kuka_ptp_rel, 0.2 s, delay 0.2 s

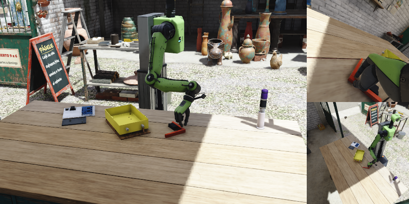R joints 6 37 88 -104 107, 401 -509 804, 7 -4 -100, -38 -92 1, 3, tips 15 34 124, 16 60 126, 6 44 74, -10 40 66. Torso joints 717. Base. Camera 1124 -1987 1590, -49 79 -37, 85 52 -3

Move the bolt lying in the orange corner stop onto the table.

GRIP(3.5)
